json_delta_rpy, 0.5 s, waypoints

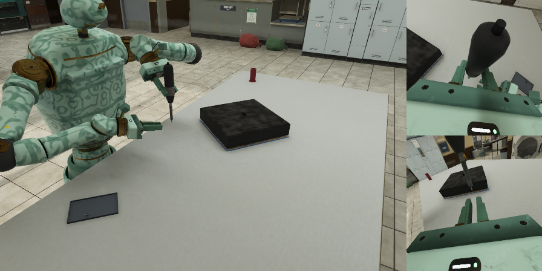R 472 -28 907, 57 80 -20, 81 -58 -2, 12. L 501 20 1037, 73 -20 -65, -26 -97 0, 35. Base. Camera 1084 -761 1407, -43 75 -50, 87 49 0

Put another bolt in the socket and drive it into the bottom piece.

{"right": {"position": {"x": -13.6, "y": -65.6, "z": -12.1}, "rotation": {"roll": 6.0, "pitch": 25.1, "yaw": -11.9}}, "left": {"position": {"x": 47.9, "y": 78.5, "z": -25.6}, "rotation": {"roll": -0.2, "pitch": -0.4, "yaw": 1.3}, "grip": 0.23}, "base": {"forward": 0.0, "left": 0.1, "turn_left": 0.0}}
